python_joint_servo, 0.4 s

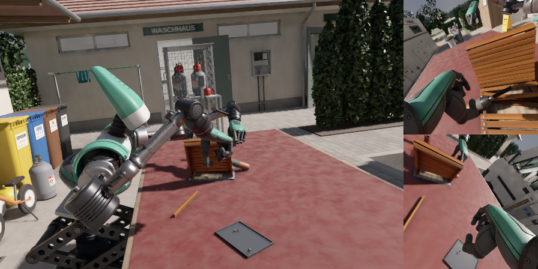R joints 104 87 -45 109 111 -87 -12, 489 -344 192, 0 0 -100, 77 64 0, 13, tips 17 27 106, 17 66 107, 6 44 74, -10 41 66, -21 39 59. L joints 109 25 -60 54 116 -94 -45, 639 80 117, -26 -17 -95, -9 98 -15, 12, tips 17 -28 106, 17 -67 108, 6 -43 74, -10 -40 66, -21 -39 59. Torso joints 62. Base. Camera 358 -1144 481, 12 97 -22, 99 -14 -9
right.servo_j([1.815, 1.525, -0.782, 1.904, 1.940, -1.521, -0.208])
right.gripper.move(0.013)
right.move_thumb(0.017, 0.027, 0.106)
right.move_index(0.017, 0.066, 0.107)
right.move_middle(0.006, 0.044, 0.074)
right.move_ring(-0.010, 0.041, 0.066)
right.move_little(-0.021, 0.039, 0.059)
left.servo_j([1.907, 0.431, -1.039, 0.940, 2.024, -1.649, -0.791])
left.gripper.move(0.012)
left.move_thumb(0.017, -0.028, 0.106)
left.move_index(0.017, -0.067, 0.108)
left.move_middle(0.006, -0.043, 0.074)
left.move_ring(-0.010, -0.040, 0.066)
left.move_little(-0.021, -0.039, 0.059)
torso.move(0.062)
base.move(0.000, 0.000, 0.000)

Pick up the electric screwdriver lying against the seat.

right.gripper.move(0.012)
right.move_ring(-0.010, 0.040, 0.066)
left.servo_j([1.951, 0.244, -1.061, 0.567, 1.998, -1.770, -1.051])
left.move_thumb(0.017, -0.027, 0.107)
left.move_index(0.018, -0.067, 0.108)
left.move_middle(0.006, -0.044, 0.074)
left.move_little(-0.022, -0.039, 0.060)
